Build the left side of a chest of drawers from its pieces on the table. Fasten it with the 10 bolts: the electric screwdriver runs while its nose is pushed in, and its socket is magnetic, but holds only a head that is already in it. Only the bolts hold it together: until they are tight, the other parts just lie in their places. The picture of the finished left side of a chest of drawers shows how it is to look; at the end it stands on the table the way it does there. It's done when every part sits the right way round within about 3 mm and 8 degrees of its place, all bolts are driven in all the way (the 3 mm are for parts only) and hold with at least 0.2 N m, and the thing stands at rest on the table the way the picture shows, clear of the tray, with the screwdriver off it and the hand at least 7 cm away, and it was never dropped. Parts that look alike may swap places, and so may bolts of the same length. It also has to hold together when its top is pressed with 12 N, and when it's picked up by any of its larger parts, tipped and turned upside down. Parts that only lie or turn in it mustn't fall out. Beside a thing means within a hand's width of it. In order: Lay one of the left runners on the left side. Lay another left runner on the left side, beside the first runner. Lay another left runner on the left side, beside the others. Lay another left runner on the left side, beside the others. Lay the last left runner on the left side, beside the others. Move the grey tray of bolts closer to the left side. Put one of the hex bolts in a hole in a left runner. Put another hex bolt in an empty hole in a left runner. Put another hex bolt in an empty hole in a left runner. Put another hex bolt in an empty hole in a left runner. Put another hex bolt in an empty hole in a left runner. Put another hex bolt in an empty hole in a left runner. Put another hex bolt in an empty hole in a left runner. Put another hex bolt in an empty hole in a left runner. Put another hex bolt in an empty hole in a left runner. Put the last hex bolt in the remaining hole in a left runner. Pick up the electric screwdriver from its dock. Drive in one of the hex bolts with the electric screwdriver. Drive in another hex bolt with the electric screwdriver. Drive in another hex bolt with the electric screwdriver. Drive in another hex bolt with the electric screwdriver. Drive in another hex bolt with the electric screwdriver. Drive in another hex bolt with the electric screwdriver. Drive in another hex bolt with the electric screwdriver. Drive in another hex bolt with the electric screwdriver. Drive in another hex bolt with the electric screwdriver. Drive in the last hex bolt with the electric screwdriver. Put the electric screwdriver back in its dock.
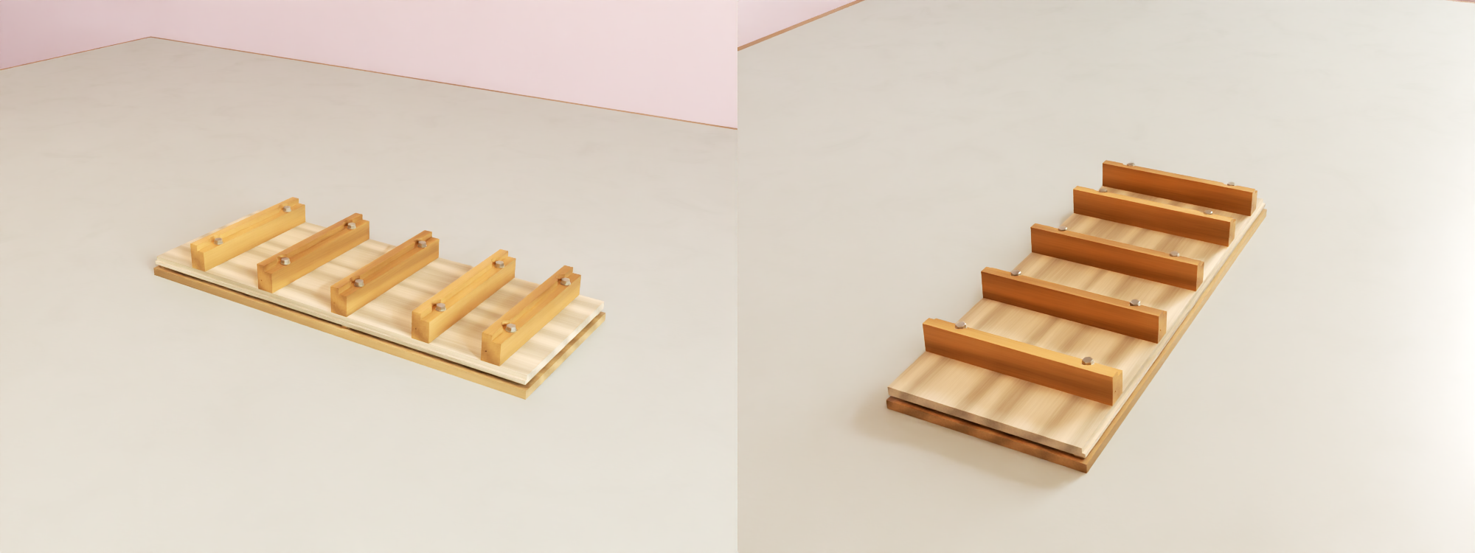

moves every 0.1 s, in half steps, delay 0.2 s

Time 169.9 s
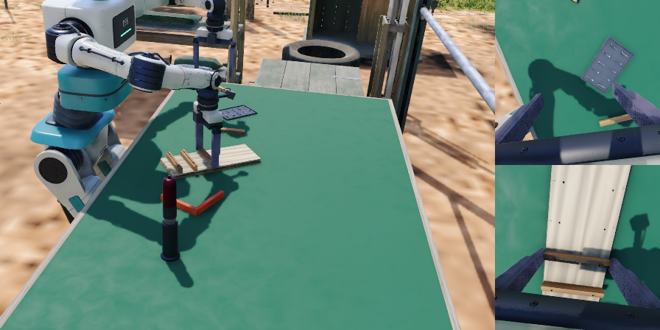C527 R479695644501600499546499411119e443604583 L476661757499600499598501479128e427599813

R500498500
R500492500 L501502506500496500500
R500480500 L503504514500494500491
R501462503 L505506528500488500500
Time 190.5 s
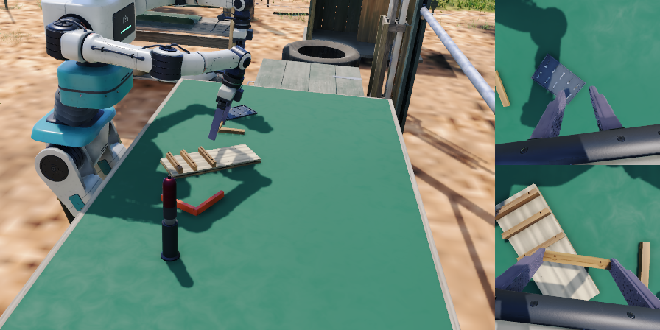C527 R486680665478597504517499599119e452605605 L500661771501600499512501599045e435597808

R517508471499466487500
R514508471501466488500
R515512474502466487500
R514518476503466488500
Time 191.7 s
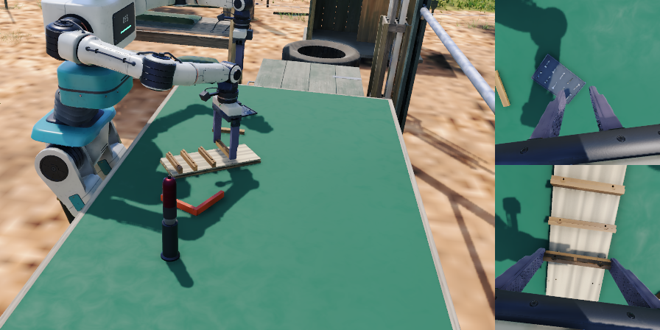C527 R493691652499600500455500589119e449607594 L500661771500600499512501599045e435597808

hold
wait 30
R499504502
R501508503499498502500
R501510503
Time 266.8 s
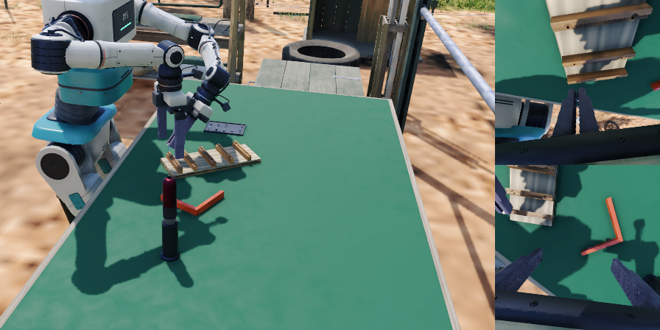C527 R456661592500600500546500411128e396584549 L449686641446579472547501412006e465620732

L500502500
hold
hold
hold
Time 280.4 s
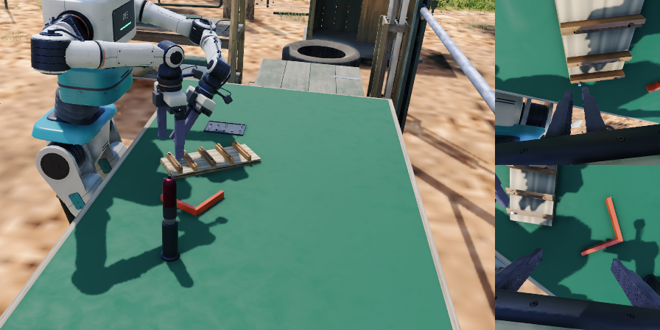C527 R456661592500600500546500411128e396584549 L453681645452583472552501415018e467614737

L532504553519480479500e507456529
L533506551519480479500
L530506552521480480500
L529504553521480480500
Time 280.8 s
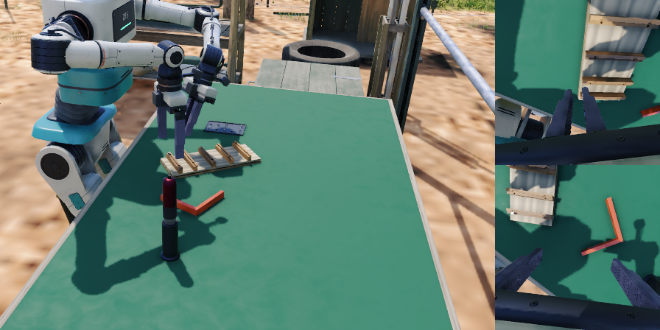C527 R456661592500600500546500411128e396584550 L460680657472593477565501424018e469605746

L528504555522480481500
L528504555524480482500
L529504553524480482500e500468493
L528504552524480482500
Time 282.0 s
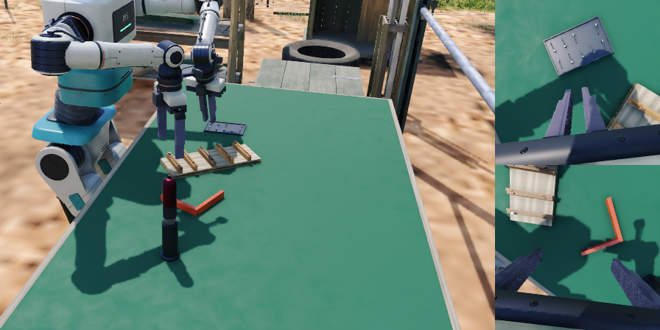C527 R456661592500600500546500411128e395585550 L478682694509596527593501464018e469590745

L516516544525482495500
L513518538522484496500
L506530531519486496500
L504534522515490496500
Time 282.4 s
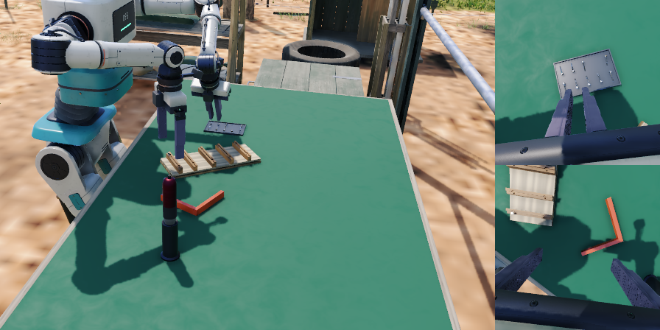C527 R456661592500600500546500411128e396584550 L483684705509588547598501479018e469591739

L503532514512492496500
L499526509508494498500
L498516506506496499500
L499508504
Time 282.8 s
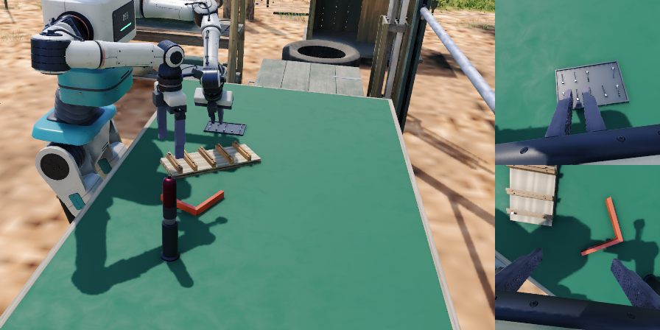C527 R456661592500600500546500411128e396584550 L484691710506581558599501488018e469598734

hold
hold
hold
hold
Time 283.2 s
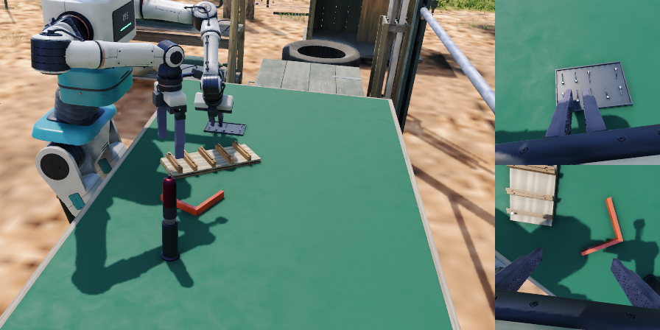C527 R456661592500600500546500411128e396584550 L483693711506579561600501490018e468600732

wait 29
L500502500500500500493
L500508500500502500500
L497514501500504500500
L498514503
L499512502500502500500
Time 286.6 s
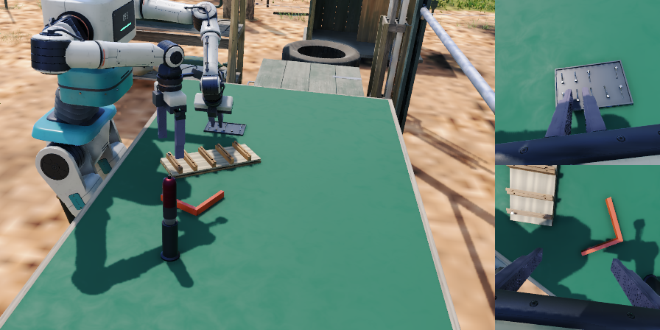C527 R456661592500600500546500411128e396584550 L483695711506579560599501489018e468601732

L500512500
L501510498
hold
L500502500
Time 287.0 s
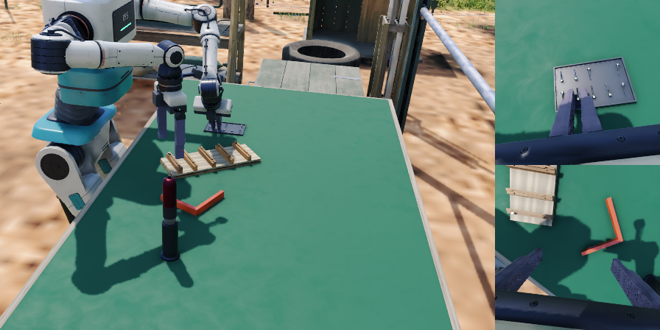C527 R456661592500600500546500411128e396584550 L483697712507579560599501488011e468602732

L500502500500500500489
hold
hold
hold
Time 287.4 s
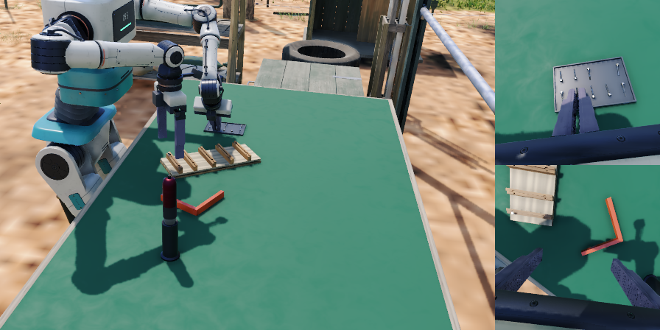C527 R456661592500600500546500411128e396584550 L483697712507579561599500488006e468603732

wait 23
L500498500497502501500
L500492500496504502500
L501478498492506502500
L501464496486508503500e505458535
Re500500500 L499458490479512506500
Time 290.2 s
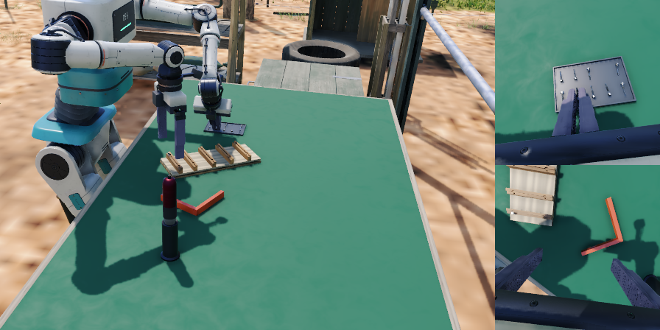C527 R456661592500600500546500411128e396584550 L483697712507580559599501486006e468602733

L499458480476516508500
L494466469474518507500
L491472460473518508500e499470538
Re500498500 L487482451472518510500
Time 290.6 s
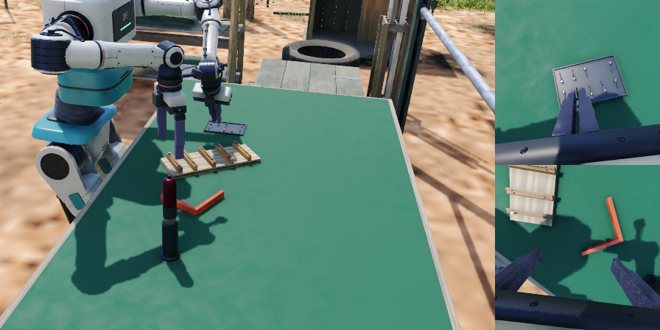C527 R456661592500600500546500411128e396584550 L483688709510588546597501477006e469593743

L488490446471518512500
L485494444472520513500e499502523
Re498500499 L482492440472520513500
L480496441472520513500
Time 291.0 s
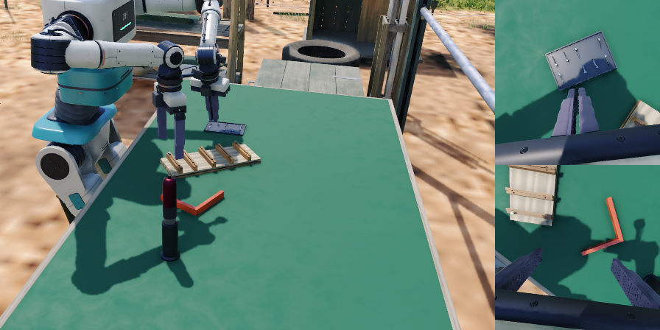C527 R456661592500600500546500411128e396584550 L481684699508597524593501463006e469590751

L481498442474518514500e498514513
Re500498500 L481494442474518517500
L478494442474520517500
L478496442474520517500
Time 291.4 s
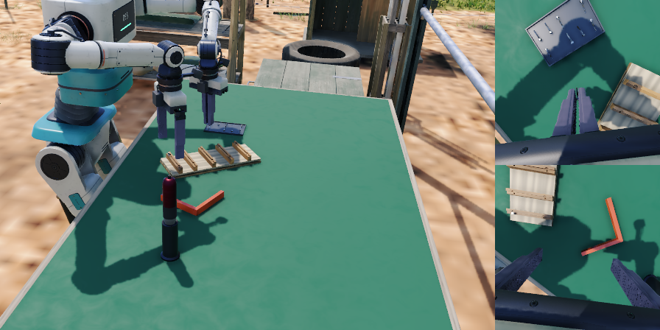C527 R456661592500600500546500411128e395585550 L477683685501600503586501449006e469592754

L478496442475518519500
L477494441477518520500
L477494441477520520500
L477492441477520520500
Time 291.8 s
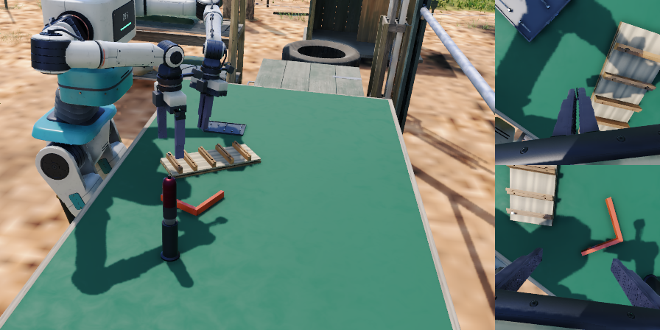C527 R456661592500600500546500411128e396584550 L472681672486598485577502436006e469598754

L477490444478518522500
L477492448480518523500
L476496450480518523500e495534461
L478502454483518522500
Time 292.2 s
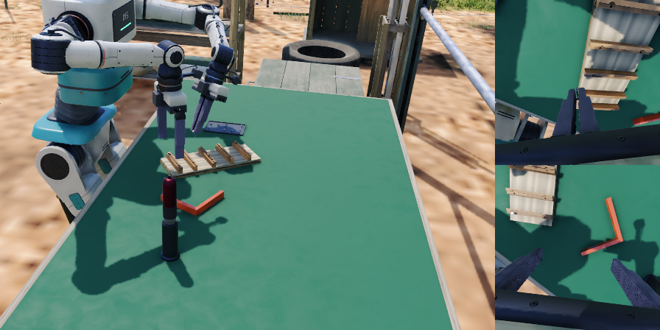C527 R456661592500600500546500411128e396584550 L467680659467590473566502425006e468606749

L482510462484518520500
L486518471487514520500
L489522481489512517500
L492524490491510513500
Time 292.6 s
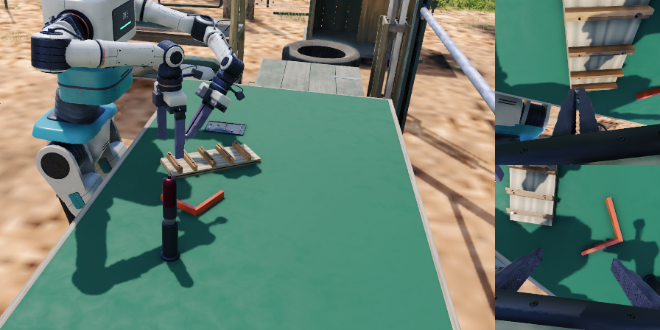C527 R456661592500600500546500411128e396583550 L462680649448579467555501416006e467614739

L497528498493508510500
L500522500496506507500
L498514499
L499506497500502500500
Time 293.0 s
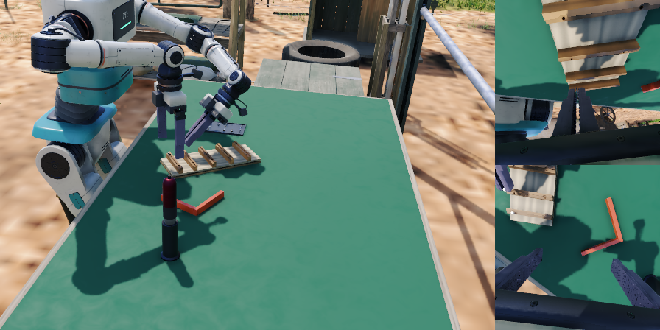C527 R456661592500600500546500411128e396583550 L461685646436569466547501412006e464622731

hold
hold
hold
hold
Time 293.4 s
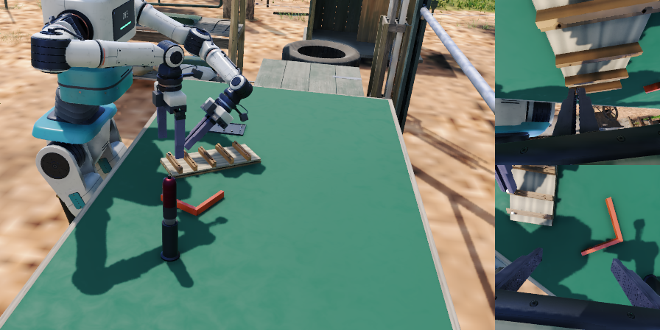C527 R456661592500600500546500411128e396583550 L461687646435568467546501411006e463623729

hold
hold
L499500502499500502500
hold
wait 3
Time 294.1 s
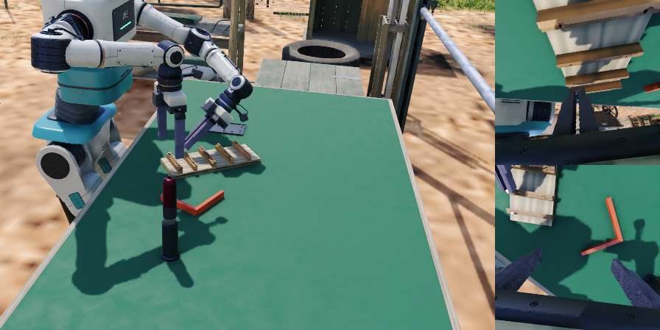C527 R456661592500600500546500411128e396583550 L460687646434568467546501411006e463623729

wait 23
L503502499
L506506499
L504508501
L502506501
L500504500
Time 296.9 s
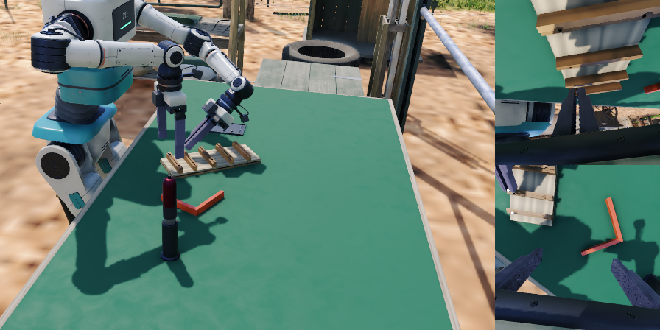C527 R456661592500600500546500411128e396583550 L461688646434568467546501411006e462623728

L498504499
hold
L497502501
L497504501
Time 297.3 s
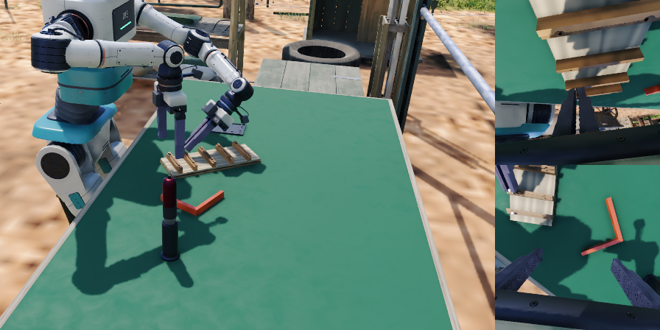C527 R456661592500600500546500411128e396583550 L461689646434568467546501411006e462624728

L499506502
hold
hold
hold
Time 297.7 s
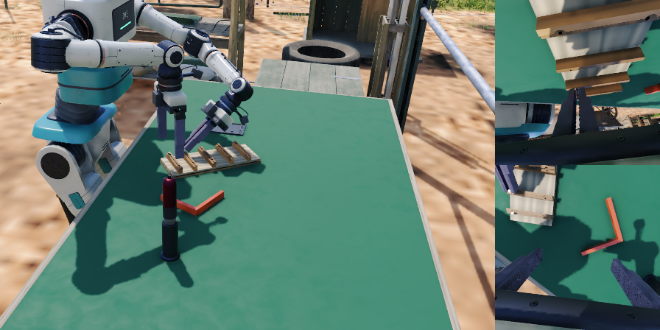C527 R456661592500600500546500411128e396583550 L461689646434567466546500411006e462624728

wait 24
L501504503
hold
hold
L499504502
hold
hold
L499500502
hold
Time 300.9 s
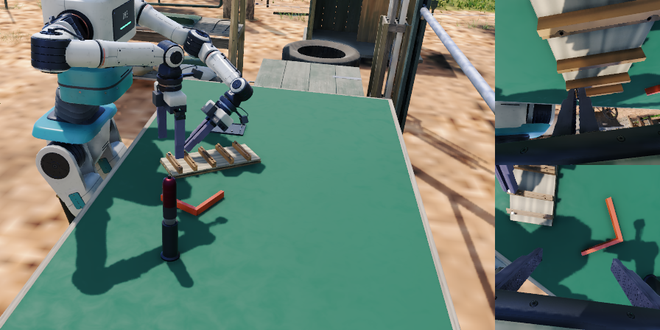C527 R456661592500600500546500411128e396583550 L461690647434568467546501411006e462624729

hold
L500502500
L501504498
hold
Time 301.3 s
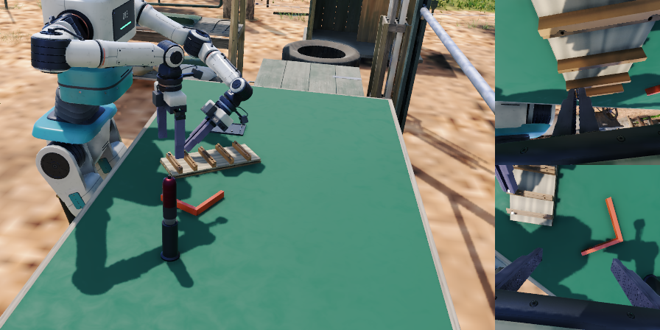C527 R456661592500600500546500411128e396583550 L461689647434568467546501411006e462624729

hold
hold
hold
hold
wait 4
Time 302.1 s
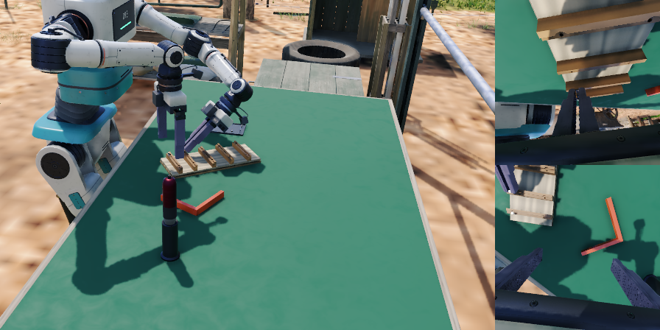C527 R456661592500600500546500411128e396583550 L461690647434568467546501411006e462624728

hold
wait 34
L500502500
L500502500500500500515
L500502500500500500512
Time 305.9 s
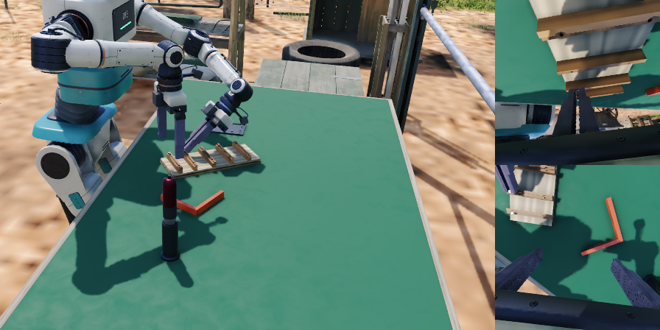C527 R456661592500600500546500411128e396583550 L461690647434568467546501411006e462624728

hold
hold
hold
hold
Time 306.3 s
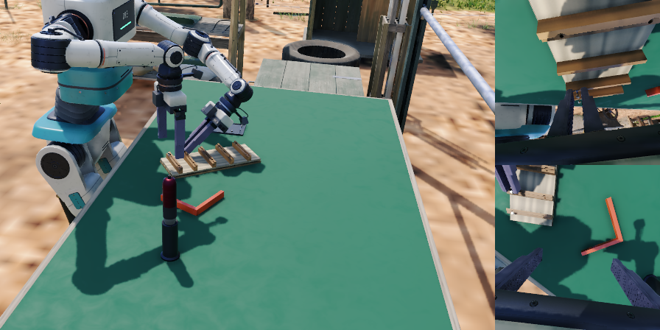C527 R456661592500600500546500411128e396583550 L461690647434568467546501411018e462624728

R502502504501500498500 L500496500
R505502511502498497500 L500486500
R510506524503494495492 L502474501
R518512538503488492500 L501458506501498498500e517474526
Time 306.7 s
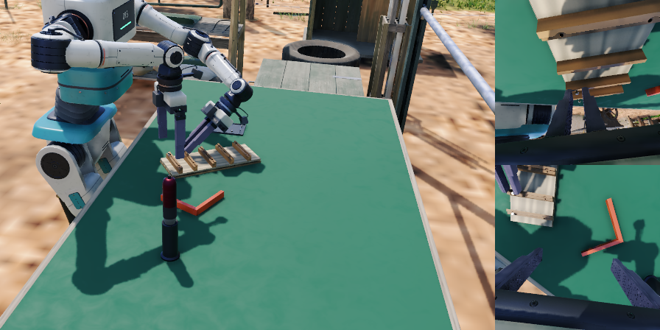C527 R457661593501600501546500411128e396584550 L461690647434568467546501411018e462624728

R525516556505484489482 L505444518503494495500
R532516574509482487500 L512438539506488492500
R536516589513478484473 L515438560509482487500
R538516595514476483500 L518442577511478483500
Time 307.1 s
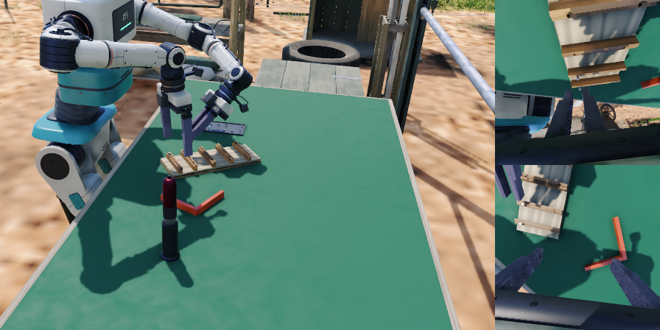C527 R461664603508600504555500416115e400583551 L462679649438570466549501413018e465619734

R539518596515476481489e550498522 L520448585511478483500e500442608
R542520598517476482500 L519454590514476483500
R541522600517474485489 L520456593516476484500
R540522599517474485500 L519458594517476485500
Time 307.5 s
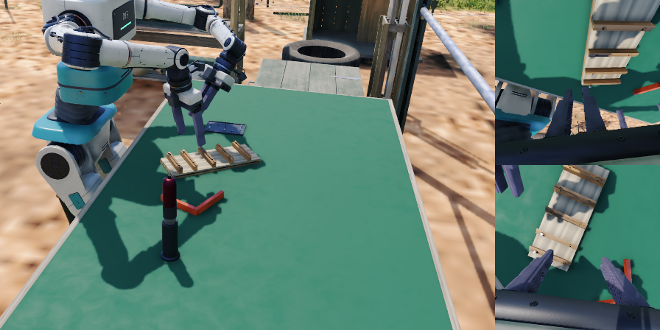C527 R470668624518597517569500427088e411583555 L466667667454581463563500423018e467608758

R541520597518476483490e552518535 L519456594519476486500e470446576
R541520600520476485500 L519454597519476486500
R541520597519476486489 L519452597521476487500
R539518596521476487500 L519450597521476487500
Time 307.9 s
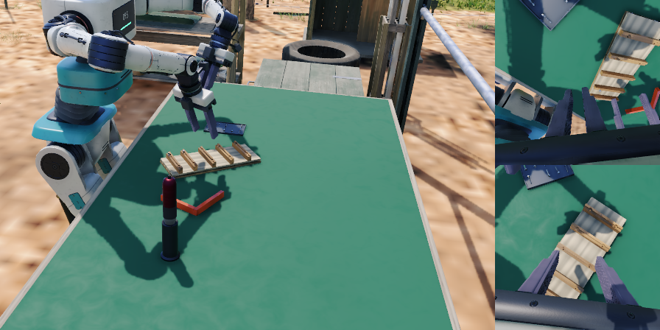C527 R479673646523592533581500442067e424586563 L470657688472590466578500437018e461596778

R536516597519476489489e544534542 L519452597522476488500e459458550
R535516595519474489500 L520452595523476491500
R535516595521474490490 L520452593523476491500
R534516593523476491500 L516454588523478491500
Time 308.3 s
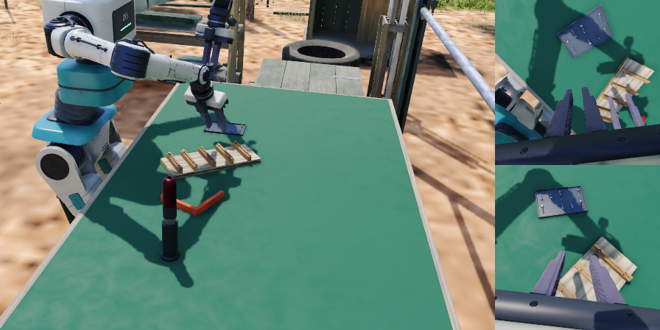C527 R487677668522584550591500458045e435593572 L474646710487596477588500453018e452587792

R533514592522478493491 L513458581522480493500
R530516588521478494500 L514466572518482495500e480478515
R525518577519480493492 L513472559516484498500
R520522564516482494500 L508480546513488499500
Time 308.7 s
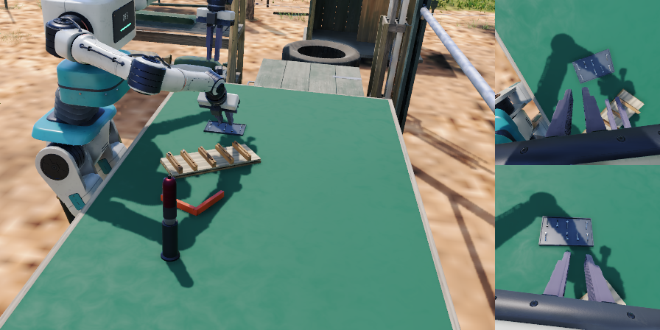C527 R494681689515574566597501476026e443606583 L477636728497599490595500469018e444582799

R514526551515484496500 L507486533511492498500
R510530543514486497500 L504488522507494497500
R507534533513488499500 L502494511503496499500
R503532524510490499500 L501498506
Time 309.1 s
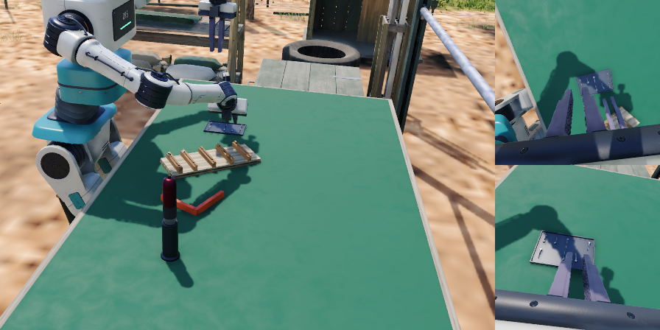C527 R497686703507565576600500490018e445620595 L479632738499600498597501478018e441579801

R501528513508492498500
R500520507
R501512503503498499500
hold
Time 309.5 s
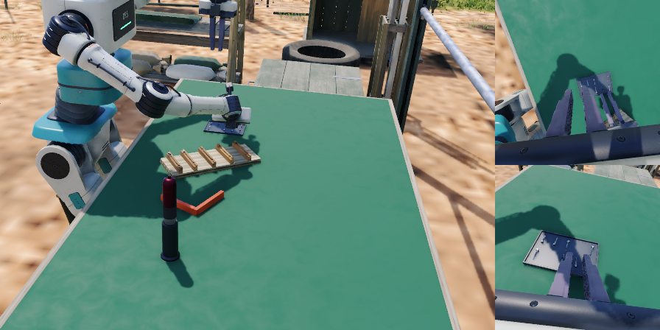C527 R498693707501559581600501498018e444630604 L479632739499600499598501479018e441579802

R500502500
hold
hold
hold
hold
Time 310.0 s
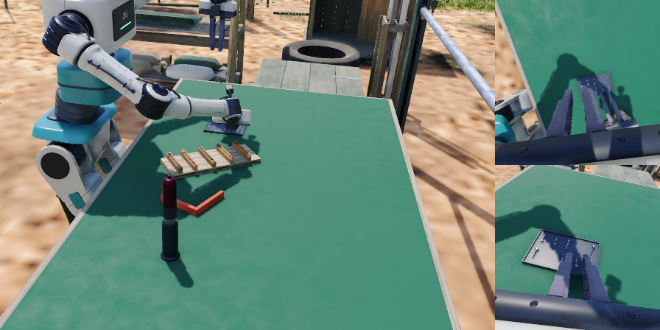C527 R498693708501558581600500498018e443632605 L479632739499600499598501479018e441579802

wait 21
R500502500500500500493
R499506504
R500510507
R500512507
R499512504
R499512504
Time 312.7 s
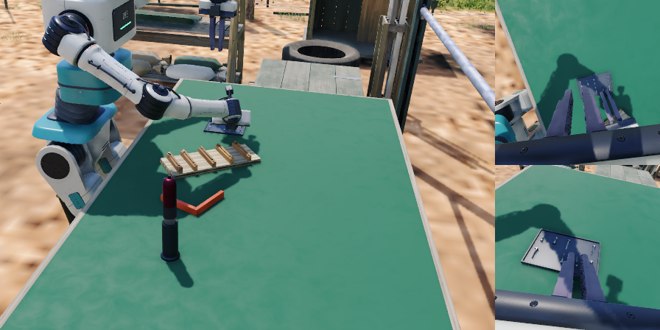C527 R498695708501558581600500498011e443633606 L479632739499600499598501479018e441579802

R501510503
R500506500
hold
R499502497498500499489
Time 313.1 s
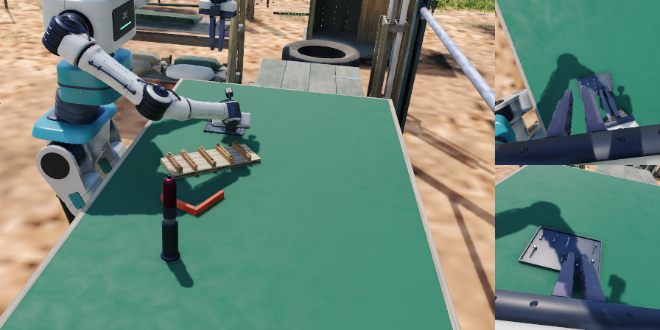C527 R498697709501558581600500498011e443634608 L479632739499600499598501479018e441579802

hold
hold
hold
R502502501
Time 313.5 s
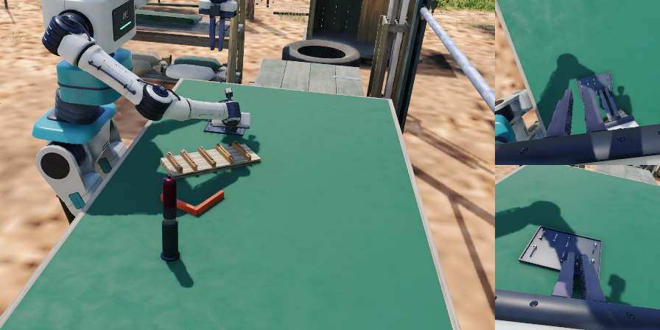C527 R498697709501559581600500498011e443634608 L479632739499600499598501479018e441579802

hold
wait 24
R501498498497500501500
R501492498494502501500
R501476498490500501500
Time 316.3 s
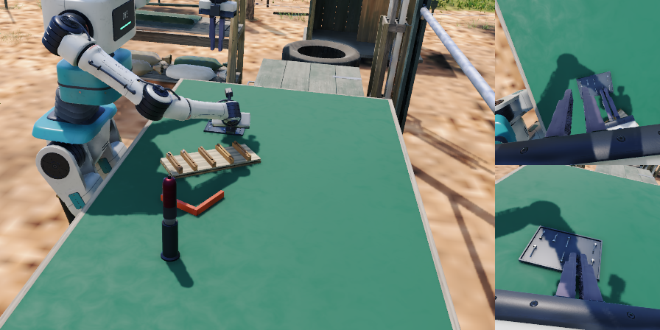C527 R498697709501559581600500498006e443634608 L479632739499600499598501479018e441579802

R501460496483498501500
R494456484476498500500
R487458469470500502500
R482466452467500502500
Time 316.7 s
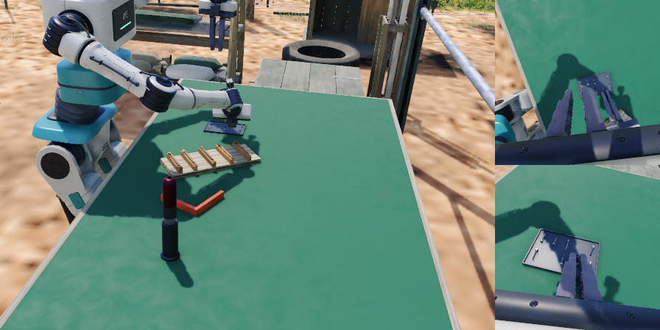C527 R498691708501567574600500498006e446627606 L479632739499600499598501479018e441579802

R478476439464498503500
R473486429464498503500
R472492423464500503500e504430483
R470494419463500504500
